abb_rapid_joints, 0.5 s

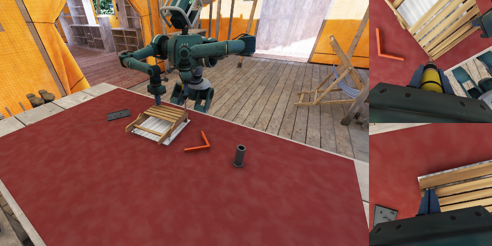R joints 84 9 -92 94 -96 87 -101, 402 39 92, 0 0 -100, -10 99 0, 2. L joints 123 58 -115 121 -74 85 13, 379 238 209, 1 0 -100, -71 -71 -1, 34. Torso joints 332. Base. Camera 1087 734 598, -67 -48 -57, -57 82 -2
T_ROB_R: MoveAbsJ [84.1,8.8,-91.9,93.6,-96.0,87.4,-100.9], vmax, fine, tool0;
T_ROB_R: g_MoveTo 2.0;
T_ROB_L: MoveAbsJ [122.8,58.4,-114.6,120.9,-74.0,85.2,13.0], vmax, fine, tool0;
T_ROB_L: g_MoveTo 34.2;
Set_torso [332.0];
Set_base [0.0,0.0,0.0];

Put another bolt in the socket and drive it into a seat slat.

T_ROB_R: MoveAbsJ [83.7,8.7,-92.3,93.4,-96.3,87.1,-101.0], vmax, fine, tool0;
T_ROB_R: g_MoveTo 3.4;
T_ROB_L: MoveAbsJ [123.3,58.2,-114.0,120.5,-72.9,86.3,12.8], vmax, fine, tool0;
T_ROB_L: g_MoveTo 0.0;
